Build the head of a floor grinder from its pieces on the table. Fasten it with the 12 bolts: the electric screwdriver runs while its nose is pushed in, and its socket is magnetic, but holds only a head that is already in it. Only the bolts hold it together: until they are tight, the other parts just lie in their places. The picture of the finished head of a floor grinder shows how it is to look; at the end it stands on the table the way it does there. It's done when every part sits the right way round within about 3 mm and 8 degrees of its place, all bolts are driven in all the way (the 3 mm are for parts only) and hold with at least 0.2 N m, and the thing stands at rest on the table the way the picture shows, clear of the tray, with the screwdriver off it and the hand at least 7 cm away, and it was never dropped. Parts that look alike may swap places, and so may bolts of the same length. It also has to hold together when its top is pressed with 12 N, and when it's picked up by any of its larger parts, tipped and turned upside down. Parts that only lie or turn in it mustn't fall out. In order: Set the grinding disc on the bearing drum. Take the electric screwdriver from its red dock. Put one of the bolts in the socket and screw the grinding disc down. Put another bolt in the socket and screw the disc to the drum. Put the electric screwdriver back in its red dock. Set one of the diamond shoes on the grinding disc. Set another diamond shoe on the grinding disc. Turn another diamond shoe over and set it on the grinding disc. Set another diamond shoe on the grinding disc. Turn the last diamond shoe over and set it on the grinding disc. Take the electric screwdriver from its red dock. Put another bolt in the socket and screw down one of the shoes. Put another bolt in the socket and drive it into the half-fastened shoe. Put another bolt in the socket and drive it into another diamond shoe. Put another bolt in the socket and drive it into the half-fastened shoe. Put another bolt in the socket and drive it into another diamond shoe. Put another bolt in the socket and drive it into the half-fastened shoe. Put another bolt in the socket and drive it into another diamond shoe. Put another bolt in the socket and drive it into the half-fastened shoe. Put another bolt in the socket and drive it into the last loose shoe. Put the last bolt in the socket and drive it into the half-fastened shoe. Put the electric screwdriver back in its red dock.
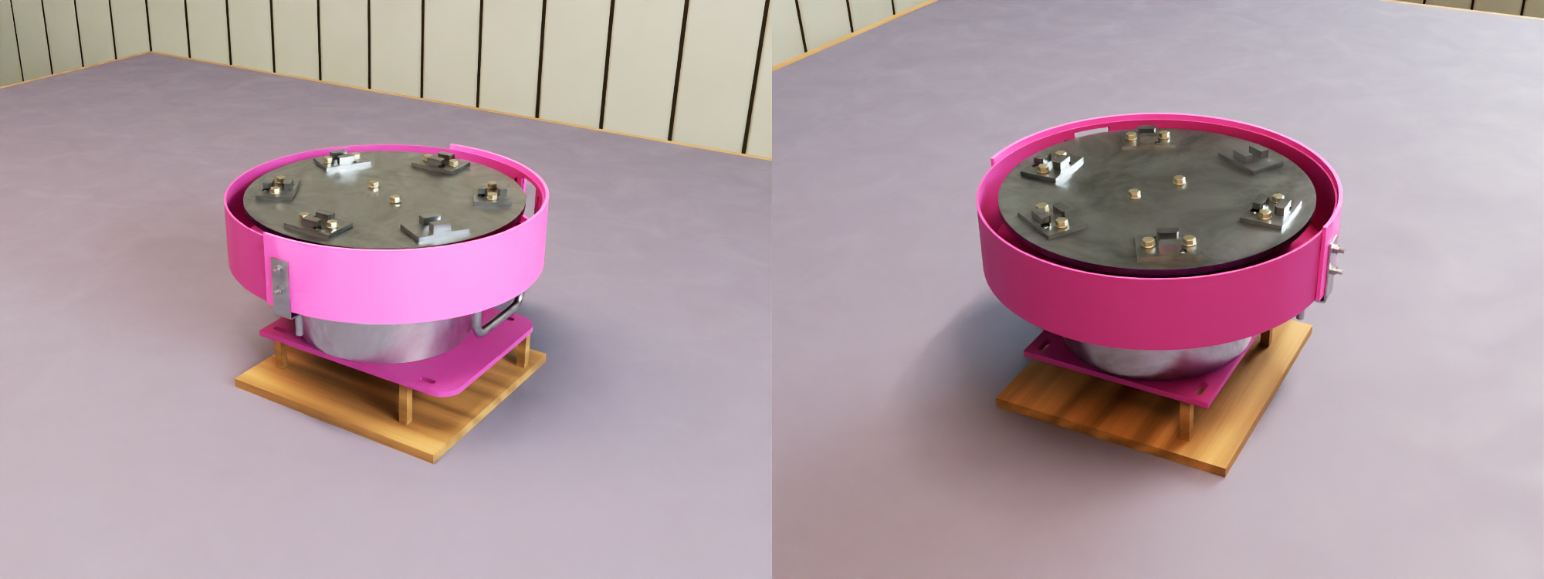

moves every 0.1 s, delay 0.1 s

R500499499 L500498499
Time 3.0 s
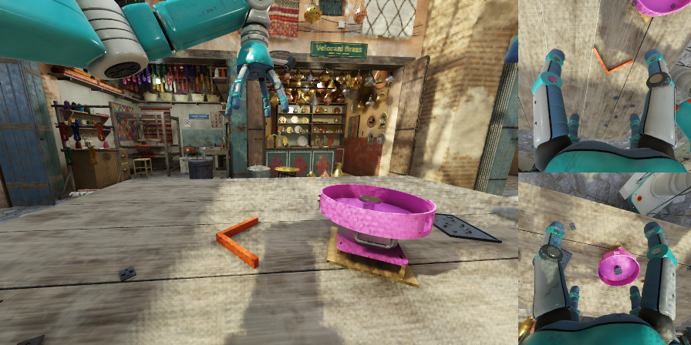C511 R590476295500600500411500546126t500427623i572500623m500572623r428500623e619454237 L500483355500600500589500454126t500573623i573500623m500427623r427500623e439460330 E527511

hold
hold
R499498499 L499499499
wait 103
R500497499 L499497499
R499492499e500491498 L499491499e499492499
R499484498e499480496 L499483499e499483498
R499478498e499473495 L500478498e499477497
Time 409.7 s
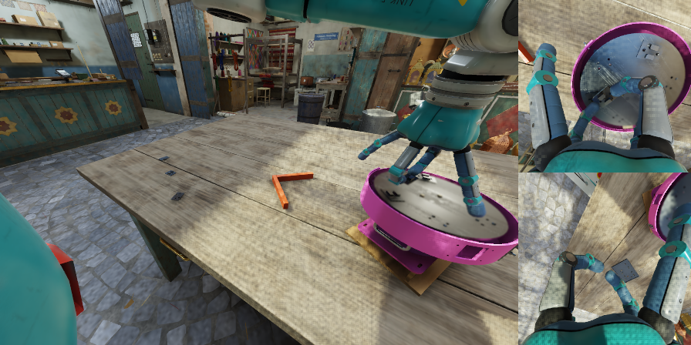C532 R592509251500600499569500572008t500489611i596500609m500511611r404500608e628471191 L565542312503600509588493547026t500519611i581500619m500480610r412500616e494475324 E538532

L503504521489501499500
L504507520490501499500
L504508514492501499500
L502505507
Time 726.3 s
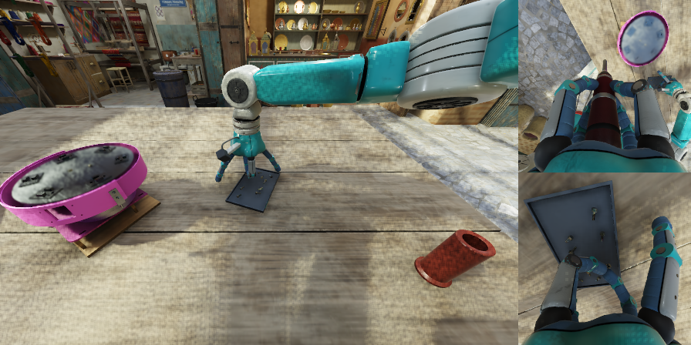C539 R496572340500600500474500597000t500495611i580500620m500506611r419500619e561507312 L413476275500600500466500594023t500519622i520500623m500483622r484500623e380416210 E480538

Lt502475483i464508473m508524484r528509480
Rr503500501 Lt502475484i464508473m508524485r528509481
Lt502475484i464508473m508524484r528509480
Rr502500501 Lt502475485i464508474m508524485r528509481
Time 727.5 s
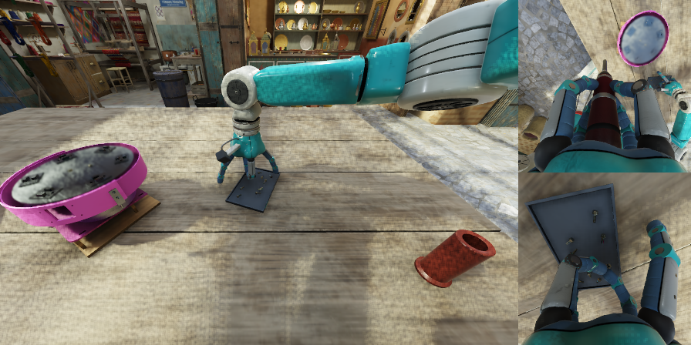C539 R496573339500600500474500597000t500495611i575500622m500506611r425500622e561507312 L413476275500600500466500594023t500519622i520500623m500483622r484500623e380416210 E480538

Lt502475484i464508473m509524485r528510481
Lt502475484i464509474m509524485r528510481
R500498499 Lt502475484i464509474m509524485r528510481
Lt502475484i464509473m509524485r528510481
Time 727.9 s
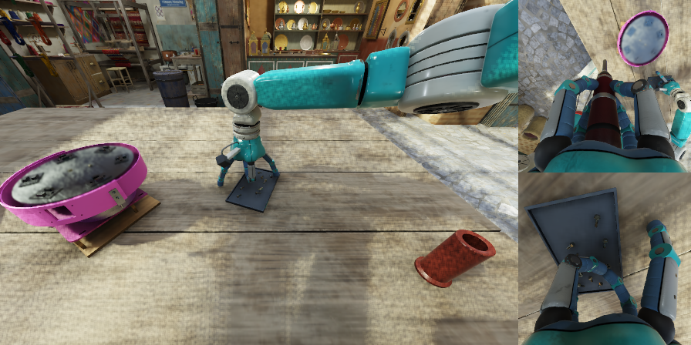C539 R496574339500600500474500597000t500495611i575500622m500506611r425500622e561508312 L413476275500600500466500594023t500519622i520500623m500483622r484500623e380416210 E480538

Lt502475484i464509473m509524485r528510481
Lt502475484i464509473m509524485r528510481
R501501500 Lt502475484i464509473m509524485r528510481
R501503500 Lt502475484i464509473m509524485r528510481
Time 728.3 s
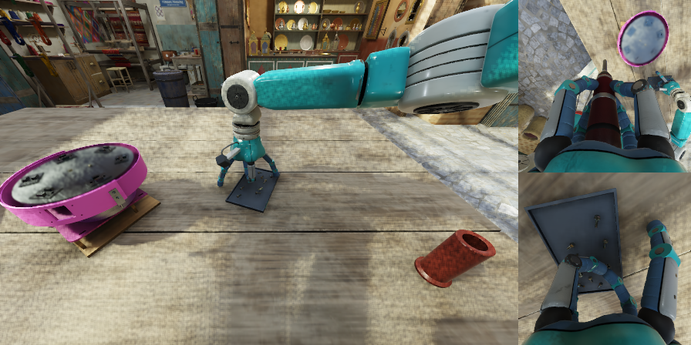C539 R496574338500600500474500597000t500495611i575500622m500506611r425500622e561508312 L413476275500600500466500594023t500519622i520500623m500483622r484500623e380416210 E480538

R501504500 Lt502475484i464509473m509524485r528510481
R502505501m500489492 Lt502475484i464509473m509524485r528510481
R502506501e501500500 Lt502475484i464509473m509524485r528510481
R502506500 Lt502475484i464509473m509524485r528510481
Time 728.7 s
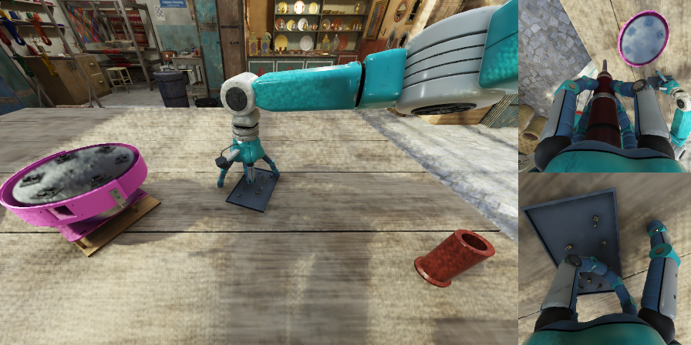C539 R495575339501600500474500597000t500495611i575500622m500506611r422500620e560508312 L413476275500600500466500594023t500519622i520500623m500483622r484500623e380416211 E480538

Rr504500502 Lt502475484i464509473m509524485r528510481
Rr504500502 Lt502475484i464509473m509524485r528510481
Lt502475484i464509473m509524485r528510481
Lt502475484i464509473m509524485r528510481
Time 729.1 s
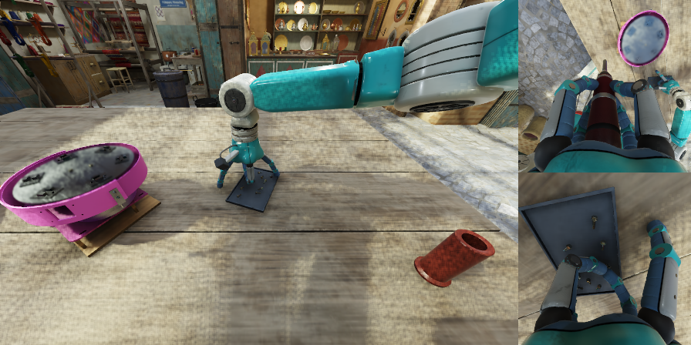C539 R495576339502600501474500597000t500495611i575500622m500506611r420500619e560507312 L413476275500600500466500594023t500519622i520500623m500483622r484500623e380416211 E480538

Lt502475484i464509473m509524485r528510481
R504505500 Lt502475484i464509473m509524485r528510481
R504506500r504500502 Lt502475484i464509473m509524485r528510481
R504507500t500505496m500493495r502500501 Lt502475484i464509473m509524485r528510481
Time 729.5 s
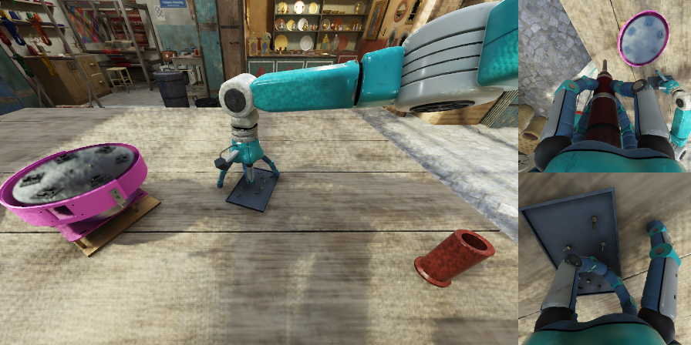C539 R495576339502600501474500597000t500495611i575500622m500506611r420500619e560507312 L413476275500600500466500594023t500519622i520500623m500483622r484500623e380416211 E480538

Rt500501499m500499499r501500500 Lt502475484i464509473m509524485r528510481
R504504500t500499500m500501500r501500500 Lt502475484i464509473m509524485r528510481
R504500500t500497500m500503500 Lt502475484i464509473m509524485r528510481
R503493500t500495500m500504500r501500501 Lt502475484i464509473m509524485r528510481
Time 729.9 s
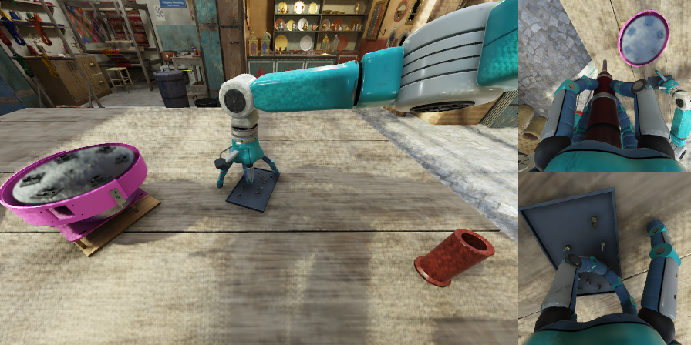C539 R495576339502600501474500597000t500495611i575500622m500506611r419500618e560507312 L413476275500600500466500594023t500519622i520500623m500483622r484500623e380416211 E480538

R503483500t500496500r501500501 Lt502475484i464509473m509524485r528510481
R501479500i505500498r496500498 Lt502475484i464509473m509524485r528510481
R501486500i512500493r490500494 Lt502475484i464509473m509524485r528510481
Ri514500492 Lt502475484i464509473m509524485r528510481
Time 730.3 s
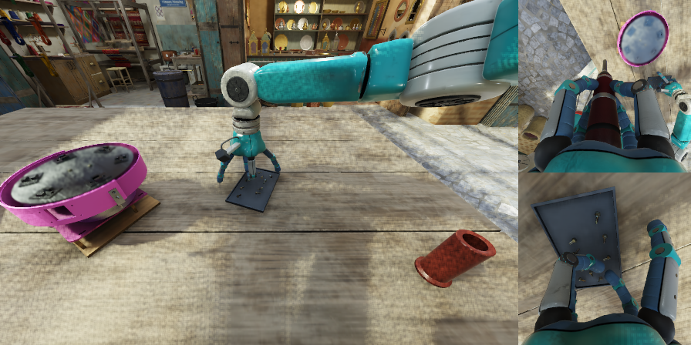C539 R496570339500600500474500597006t500490611i576500621m500509611r420500619e562506313 L413475275500600500466500594023t500519622i520500623m500483622r484500623e380416210 E480538

Ri514500491r492500495 Lt502475484i464509473m509524485r528510481
Ri511500493r492500494 Lt502475484i464509473m509523485r528510481
Ri507500495r493500495 Lt502475484i464509473m509523485r528510481
Ri504500497 Lt502475484i464509473m509524485r528510481
